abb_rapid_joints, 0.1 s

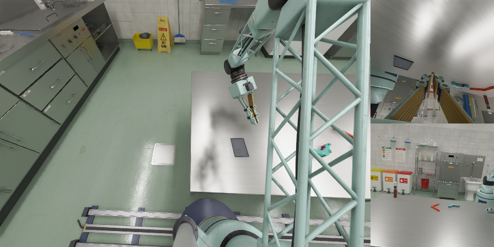R joints -33 52 94 -26 85 163, 620 199 78, -34 -75 -57, 91 -42 0, 6. Torso joints 8. Base. Head 38 56. Camera 36 254 666, 44 35 -83, 62 -79 0
MoveAbsJ [-32.6,52.4,94.1,-26.5,85.0,162.6], vmax, fine, tool0;
g_MoveTo 5.9;
Set_torso [8.4];
Set_base [0.0,0.0,0.0];
Set_head [38.1,55.8];

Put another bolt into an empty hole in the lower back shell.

MoveAbsJ [-32.5,52.3,94.1,-26.3,85.0,162.5], vmax, fine, tool0;
g_MoveTo 6.0;
Set_base [32.6,-46.2,3.8];
